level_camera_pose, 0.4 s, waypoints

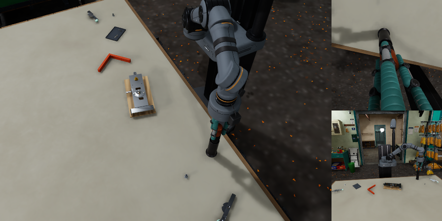R 178 856 522, 0 100 0, -100 0 6, 36. Base. Camera 1025, -1 81 59, 100 2 0
R545714380500600500400500506036 B500500500

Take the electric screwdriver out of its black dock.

R544707380500600500400500506024
